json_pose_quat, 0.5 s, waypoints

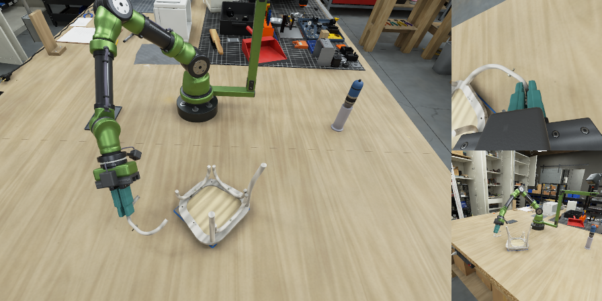R 519 -136 69, 62 22 -76, 3 -97 -25, 8. Camera 835 110 656, -68 1 -73, -2 100 3
{"arm": {"position": [0.519, -0.136, 0.069], "rotation": [0.125, -0.937, 0.025, -0.326], "gripper": 0.008}}

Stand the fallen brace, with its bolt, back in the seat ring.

{"arm": {"position": [0.514, -0.077, 0.077], "rotation": [0.332, -0.930, 0.099, -0.120], "gripper": 0.000}}
